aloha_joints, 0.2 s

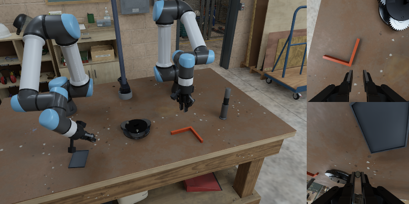R joints -12 16 113 101 66 20, 507 -275 84, -34 49 -80, -65 -74 -18, 13. L joints 6 0 120 120 90 118, 483 240 152, 0 0 -100, -93 -37 0, 24. Camera 1419 -227 825, -81 25 -52, 30 95 -1
[0.107, -0.001, 2.094, 2.092, 1.572, 2.058, 0.28, -0.206, 0.285, 1.968, 1.761, 1.145, 0.346, 0.16]

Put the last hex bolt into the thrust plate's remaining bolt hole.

[0.106, -0.002, 2.095, 2.093, 1.572, 2.058, 0.28, -0.134, 0.215, 2.031, 1.859, 1.140, 0.308, 0.00]
